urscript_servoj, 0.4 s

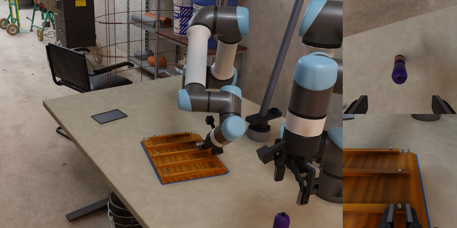R joints 52 38 86 79 107 -16, 313 10 806, -19 -71 -68, -97 26 0, 14. L joints -33 0 98 98 90 -49, 542 577 1054, 0 0 -100, -27 -96 0, 84. Camera 1157 989 1547, -51 -75 -43, -83 55 4
servoj([0.9100, 0.6650, 1.5019, 1.3840, 1.8615, -0.2799]) # right
rq_move(215) # right
servoj([-0.5834, -0.0005, 1.7098, 1.7085, 1.5692, -0.8596]) # left
rq_move(3) # left

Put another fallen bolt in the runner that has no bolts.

servoj([0.9088, 0.6337, 1.4645, 1.3459, 1.8427, -0.2757]) # right
